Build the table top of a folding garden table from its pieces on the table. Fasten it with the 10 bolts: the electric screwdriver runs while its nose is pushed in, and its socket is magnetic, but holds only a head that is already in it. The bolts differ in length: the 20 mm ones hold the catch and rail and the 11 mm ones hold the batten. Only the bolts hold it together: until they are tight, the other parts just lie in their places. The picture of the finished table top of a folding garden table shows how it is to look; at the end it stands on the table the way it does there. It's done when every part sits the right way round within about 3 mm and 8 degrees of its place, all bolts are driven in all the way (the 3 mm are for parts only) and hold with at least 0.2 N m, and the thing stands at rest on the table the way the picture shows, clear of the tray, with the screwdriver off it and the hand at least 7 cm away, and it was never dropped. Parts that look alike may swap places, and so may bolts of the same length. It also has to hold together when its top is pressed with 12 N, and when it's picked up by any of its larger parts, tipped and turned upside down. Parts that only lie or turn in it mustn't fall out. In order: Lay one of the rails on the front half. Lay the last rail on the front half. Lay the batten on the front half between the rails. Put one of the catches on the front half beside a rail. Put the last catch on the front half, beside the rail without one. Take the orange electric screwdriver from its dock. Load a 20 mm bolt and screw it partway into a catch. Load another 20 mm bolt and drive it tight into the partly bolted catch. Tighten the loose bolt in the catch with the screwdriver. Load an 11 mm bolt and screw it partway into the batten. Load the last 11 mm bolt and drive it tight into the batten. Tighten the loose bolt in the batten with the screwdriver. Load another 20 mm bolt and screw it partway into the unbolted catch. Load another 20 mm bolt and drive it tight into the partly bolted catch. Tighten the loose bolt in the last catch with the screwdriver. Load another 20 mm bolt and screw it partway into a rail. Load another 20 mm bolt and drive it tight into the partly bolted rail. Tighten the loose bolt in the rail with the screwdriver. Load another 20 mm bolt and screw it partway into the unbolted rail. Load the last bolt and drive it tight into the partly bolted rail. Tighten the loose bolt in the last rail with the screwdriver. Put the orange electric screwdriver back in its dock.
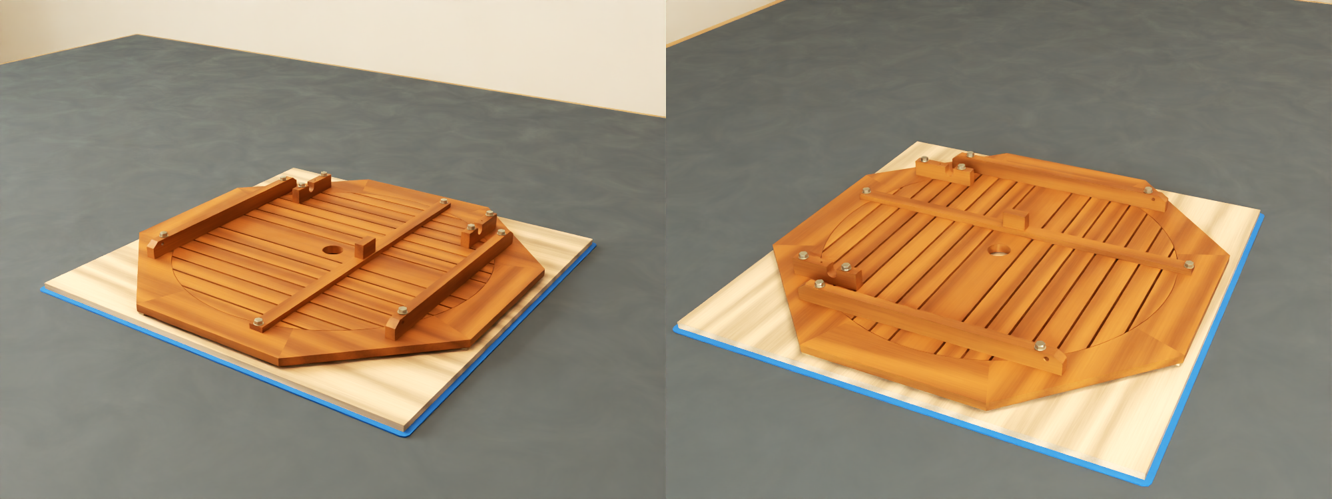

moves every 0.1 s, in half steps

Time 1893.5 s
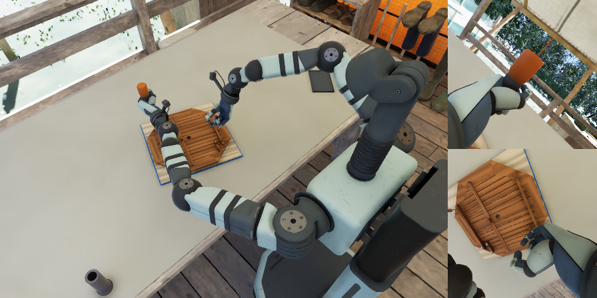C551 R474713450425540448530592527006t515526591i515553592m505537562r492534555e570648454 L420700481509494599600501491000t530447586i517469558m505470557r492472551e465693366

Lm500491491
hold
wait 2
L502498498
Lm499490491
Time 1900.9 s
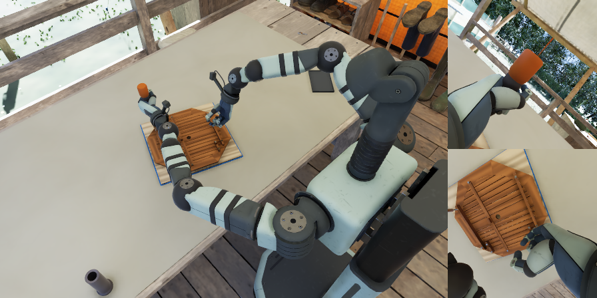C551 R474713450425540448530592527006t515526591i515553592m505537562r492534555e570648454 L420700481509494599600501491000t530447586i517469558m505470557r492472551e465694367

hold
hold
hold
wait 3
Lm499490492
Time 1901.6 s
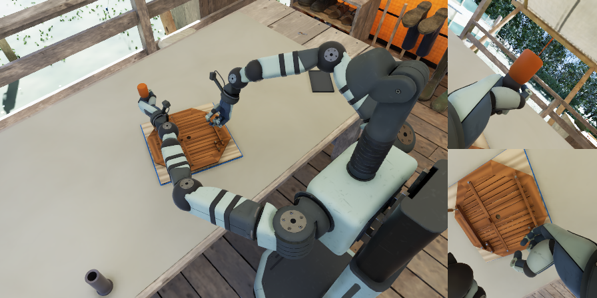C551 R474713450425540448530592527006t515526591i515553592m505537562r492534555e570648454 L420700481509494599600500491000t530447586i517469558m505470557r492471551e465694366

hold
Li500492490
hold
hold
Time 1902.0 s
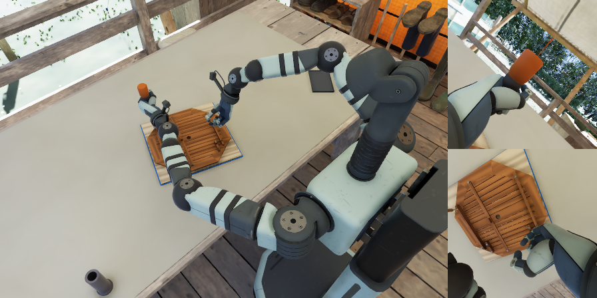C551 R474713450425540448530592527006t515526591i515553592m505537562r492534555e570648454 L420700481509495599600500491000t530447586i516469558m504470557r492471552e465694366

Lr499491493
Lm501491491
Li501492489
hold
hold
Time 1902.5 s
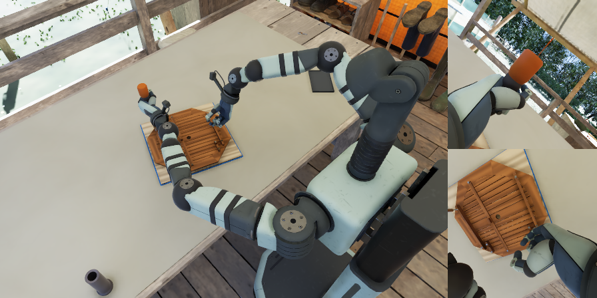C551 R474713450425540448530592527006t515526591i515553592m505537562r492534555e570648454 L420700481509494599600500491000t530447586i516469558m505470557r492472551e465694366

Li502492490
hold
hold
L502498498
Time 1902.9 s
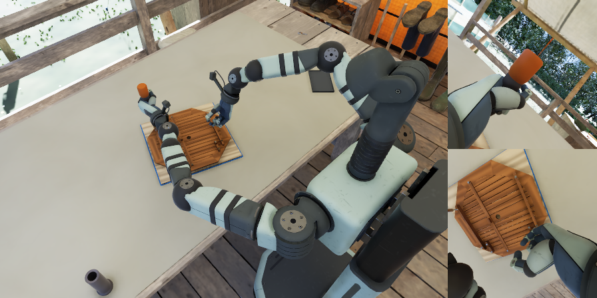C551 R474713450425540448530592527006t515526591i515553592m505537562r492534555e570648454 L420700481509494599600500491000t530447586i517469558m505470557r492472551e465694366

L502502498
L504504499
L504504499
L504504499
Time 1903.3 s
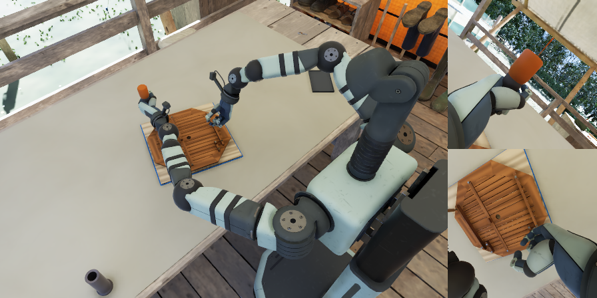C551 R474713450425540448530592527006t515526591i515553592m505537562r492534555e570648454 L420702481509494599600500491000t530447586i517469558m505470557r492472551e465695367

L504504499
L504504499r500491493
hold
L504500499
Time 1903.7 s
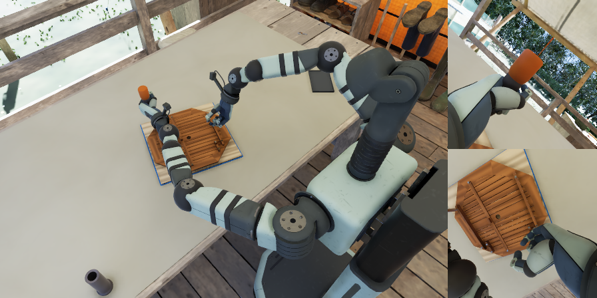C551 R474713450425540448530592527006t515526591i515553592m505537562r492534555e570648454 L420703481509494599600501491000t530447586i517469558m505470557r492472551e465695367

hold
L502502498
L502496498
hold
